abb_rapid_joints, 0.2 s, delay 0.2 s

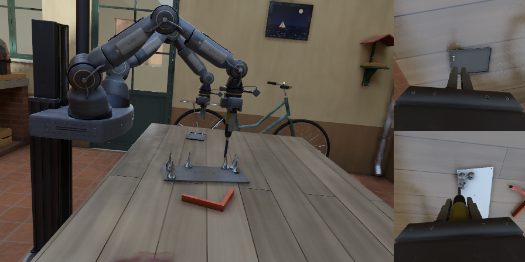R joints -18 57 -18 64 -5 63 1, 604 -127 177, 0 0 -100, 17 -99 0, 35. L joints 18 44 -11 83 -10 48 147, 501 395 105, -1 -7 -100, -24 -97 7, 7. Torso joints 548. Base. Camera 482 -1251 415, 0 97 -23, 100 2 9
T_ROB_R: MoveAbsJ [-18.5,56.9,-18.0,64.5,-5.0,62.8,0.5], vmax, fine, tool0;
T_ROB_R: g_MoveTo 34.6;
T_ROB_L: MoveAbsJ [17.5,43.6,-10.5,82.9,-10.2,47.8,147.4], vmax, fine, tool0;
T_ROB_L: g_MoveTo 7.5;
Set_torso [548.2];
Set_base [0.0,0.0,0.0];

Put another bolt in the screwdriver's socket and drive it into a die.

T_ROB_R: MoveAbsJ [-18.3,57.0,-18.0,64.7,-4.9,62.4,0.5], vmax, fine, tool0;
T_ROB_R: g_MoveTo 0.3;
T_ROB_L: MoveAbsJ [17.2,51.7,-14.3,82.5,-11.3,38.6,157.1], vmax, fine, tool0;
T_ROB_L: g_MoveTo 8.7;
